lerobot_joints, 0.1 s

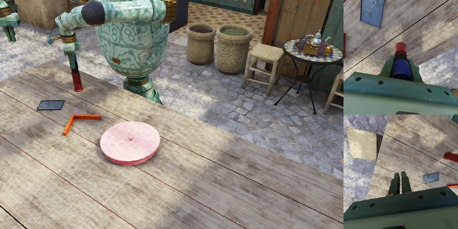R joints 81 74 -63 108 133 -125 39, 437 -406 252, 0 0 -100, -61 79 0, 7. L joints 107 -16 -110 94 120 -80 84, 309 -138 147, 0 -1 -100, -72 -70 0, 37. Torso joints 308. Base. Camera 1134 1020 836, -66 -45 -60, -57 82 1
{"right_j1.pos": 80.9, "right_j2.pos": 74.0, "right_j3.pos": -63.3, "right_j4.pos": 107.9, "right_j5.pos": 132.7, "right_j6.pos": -125.4, "right_j7.pos": 39.4, "right_grip.pos": 6, "left_j1.pos": 107.1, "left_j2.pos": -16.4, "left_j3.pos": -109.7, "left_j4.pos": 93.9, "left_j5.pos": 120.3, "left_j6.pos": -79.7, "left_j7.pos": 84.3, "left_grip.pos": 33, "t1.pos": 308.4, "forward.pos": 0.0, "left.pos": 0.0, "turn_left.pos": 0.0}

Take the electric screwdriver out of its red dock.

{"right_j1.pos": 80.9, "right_j2.pos": 74.0, "right_j3.pos": -63.2, "right_j4.pos": 107.9, "right_j5.pos": 132.6, "right_j6.pos": -125.4, "right_j7.pos": 39.4, "right_grip.pos": 8, "left_j1.pos": 107.1, "left_j2.pos": -16.4, "left_j3.pos": -109.7, "left_j4.pos": 93.8, "left_j5.pos": 120.2, "left_j6.pos": -79.7, "left_j7.pos": 84.3, "left_grip.pos": 0, "t1.pos": 308.3, "forward.pos": 0.0, "left.pos": -0.1, "turn_left.pos": 0.0}
